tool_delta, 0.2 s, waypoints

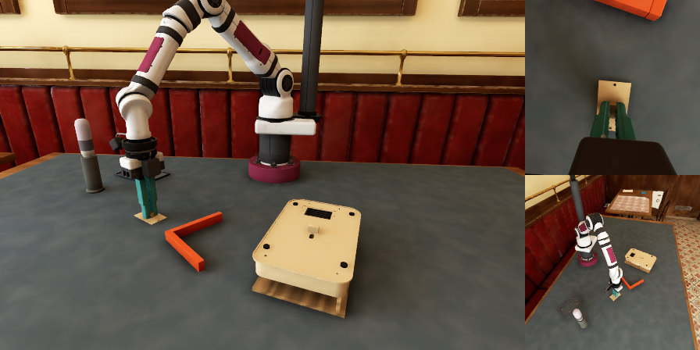R -258 319 594, 0 100 0, -59 0 -81, 7. Camera 334, 0 35 94, 100 -1 0

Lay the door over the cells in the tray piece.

R502500488500500500493
